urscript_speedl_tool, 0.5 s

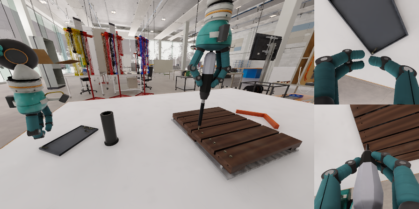R 147 44 322, -2 100 3, 100 1 8, 18, tips 0 -18 144, 12 17 146, -12 18 146. L -374 208 291, -12 99 3, 55 9 -83, 7, tips 0 12 129, 12 -11 131, -12 -11 130. Base. Head -4 20. Camera 256, 0 34 94, 100 0 0

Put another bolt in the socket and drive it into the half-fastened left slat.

speedl(in_tool([-0.002, 0.001, 0.013, 0.00, 0.00, 0.00]), a=5) # right
rq_move(248) # right
set_thumb([0.000, 0.000, 0.000]) # right
set_index([0.000, 0.000, 0.000]) # right
set_middle([0.000, 0.000, 0.000]) # right
speedl(in_tool([0.000, 0.000, 0.000, 0.00, 0.00, 0.00]), a=5) # left
rq_move(242) # left
set_thumb([0.000, 0.000, 0.000]) # left
set_index([0.000, 0.000, 0.000]) # left
set_middle([0.000, 0.000, 0.000]) # left
set_base([0.000, 0.000, 0.000])
set_head([0.00, 0.00])
